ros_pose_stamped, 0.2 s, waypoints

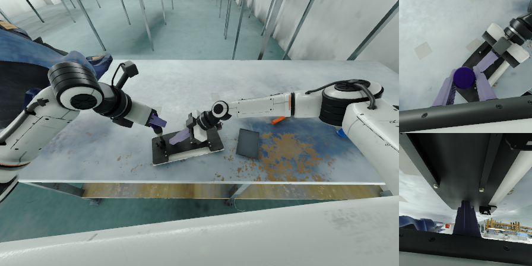R 471 75 32, 0 77 -64, -100 0 0, 0. L 471 109 169, 43 -27 -86, -53 -85 0, 37. Base. Head -6 54. Camera 142 -8 530, 59 -6 -81, -10 -99 0
right_pose: {position: {x: 0.4706, y: 0.0754, z: 0.0319}, orientation: {x: -0.641, y: 0.639, z: 0.302, w: 0.301}}
right_gripper: {position: 0.0000}
left_pose: {position: {x: 0.4709, y: 0.1089, z: 0.1687}, orientation: {x: 0.928, y: -0.265, z: 0.252, w: 0.075}}
left_gripper: {position: 0.0372}
base: {forward: 0.0000, left: 0.0000, turn_left: 0.000}
head: {pan: -0.105, tilt: 0.942}

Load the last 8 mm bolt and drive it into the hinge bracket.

right_pose: {position: {x: 0.4699, y: 0.0746, z: 0.0292}, orientation: {x: -0.644, y: 0.638, z: 0.298, w: 0.298}}
left_pose: {position: {x: 0.4711, y: 0.1097, z: 0.1640}, orientation: {x: 0.928, y: -0.265, z: 0.252, w: 0.074}}
left_gripper: {position: 0.0010}
base: {forward: 0.0000, left: 0.0000, turn_left: 0.001}
